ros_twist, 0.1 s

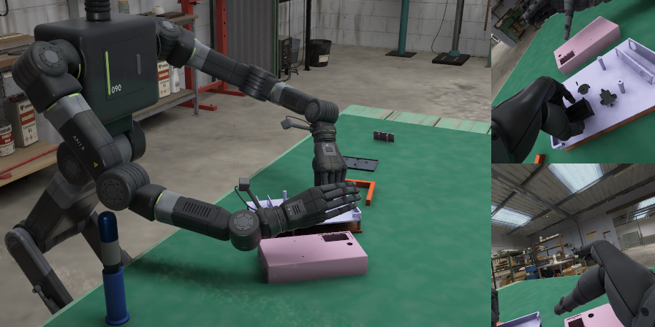R 658 4 153, 33 92 -23, 74 -10 67, 96, tips 15 -12 123, 21 105 125, 4 106 126, -12 106 122, -29 103 103. L 551 190 64, -4 -6 -100, -65 76 -2, 24, tips 15 -20 124, 16 -74 125, 7 -43 75, -10 -40 66, -22 -39 59. Base. Camera 1095 -1150 719, -46 81 -37, 87 50 -1

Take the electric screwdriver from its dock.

right_twist: {linear: {x: 0.000, y: 0.000, z: 0.000}, angular: {x: 0.00, y: 0.00, z: 0.00}}
right_gripper: {position: 0.096}
right_thumb: {thumb_x: 0.000, thumb_y: 0.000, thumb_z: 0.000}
right_index: {index_x: 0.000, index_y: 0.000, index_z: 0.000}
right_middle: {middle_x: 0.000, middle_y: 0.000, middle_z: 0.000}
right_ring: {ring_x: 0.000, ring_y: 0.000, ring_z: 0.000}
right_little: {little_x: 0.000, little_y: 0.000, little_z: 0.000}
left_twist: {linear: {x: 0.000, y: 0.000, z: 0.000}, angular: {x: 0.00, y: 0.00, z: 0.00}}
left_gripper: {position: 0.024}
left_thumb: {thumb_x: 0.000, thumb_y: 0.000, thumb_z: 0.000}
left_index: {index_x: 0.000, index_y: 0.000, index_z: 0.000}
left_middle: {middle_x: 0.000, middle_y: 0.000, middle_z: 0.000}
left_ring: {ring_x: 0.000, ring_y: 0.000, ring_z: 0.000}
left_little: {little_x: 0.000, little_y: 0.000, little_z: 0.000}
cmd_vel: {linear: {x: 0.000, y: 0.000}, angular: {z: 0.00}}
